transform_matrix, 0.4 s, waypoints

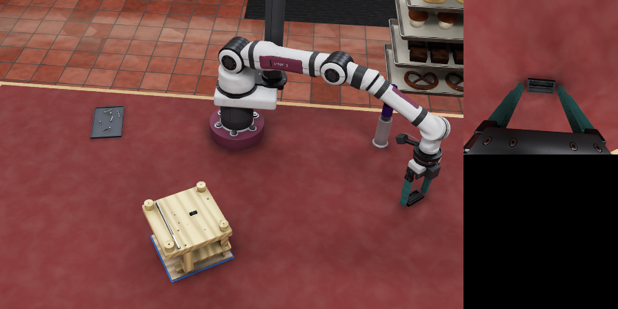R 222 519 22, 0 0 -100, -65 76 0, 71. Camera 1340 169 1224, -71 -10 -70, -13 99 -1
matrix: -0.756 -0.655 0.002 0.222 -0.655 0.756 0.001 0.519 -0.002 -0.001 -1.000 0.022; gripper: 0.071

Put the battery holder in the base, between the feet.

matrix: -0.755 -0.655 0.002 0.222 -0.655 0.755 0.000 0.519 -0.001 -0.001 -1.000 0.014; gripper: 0.031
